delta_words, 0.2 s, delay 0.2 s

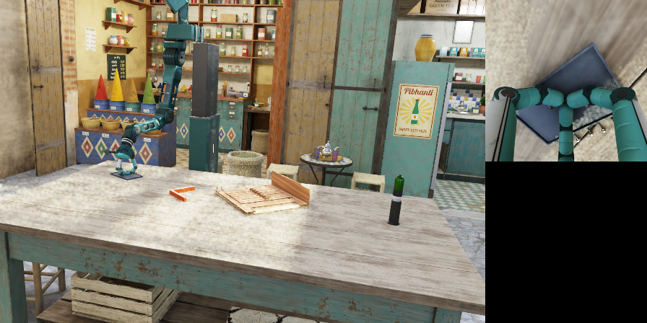R -585 602 2082, -2 100 -8, 29 9 95, 7, tips 0 -13 136, 9 5 134, -11 6 136. Base. Camera 605, 1 23 97, 100 -5 0

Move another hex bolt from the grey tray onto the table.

R right 1 down 3 tipaway 0 close 4t500504500i499500502m504498500 B500500500
